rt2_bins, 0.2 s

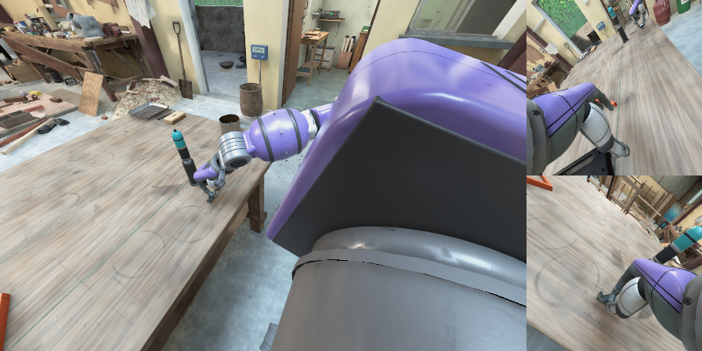R 449 -325 54, 0 -1 -100, 100 9 0, 1, tips 16 34 124, 16 56 125, 7 45 63, -10 43 56. L 551 275 91, 3 -2 -100, -42 91 -3, 51, tips 15 -2 125, 15 -91 125, 7 -44 75, -10 -40 66. Base. Head -64 45. Camera 136 -73 508, 31 -63 -71, -90 -44 0

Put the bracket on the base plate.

0 128 128 128 128 128 128 255 128 128 128 128 128 128 128 128 128 128 128 128 128 128 128 128 128 128 121 128 128 128 128 128 128 128 128 128 128 128 128 129 131 128 128 128
